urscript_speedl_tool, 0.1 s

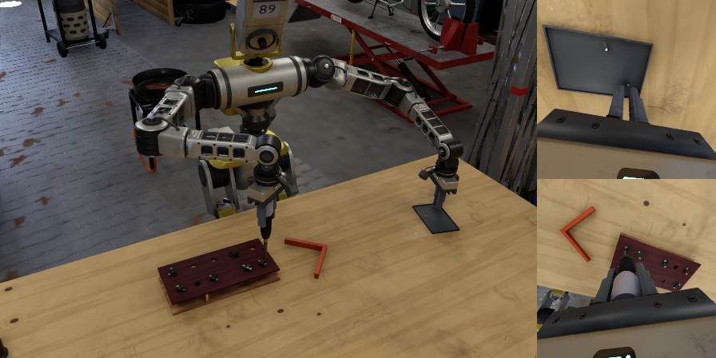R -2 821 1064, -2 100 1, -54 0 -84, 34. L 576 1008 1391, 0 100 0, -13 0 99, 10. Base. Camera 1794, 0 55 84, 100 0 0

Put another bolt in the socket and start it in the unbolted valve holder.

speedl(in_tool([-0.002, 0.000, -0.016, 0.01, 0.03, 0.14]), a=5) # right
rq_move(198) # right
speedl(in_tool([0.000, 0.000, 0.000, 0.00, 0.00, 0.00]), a=5) # left
rq_move(231) # left
set_base([0.000, 0.000, 0.00])
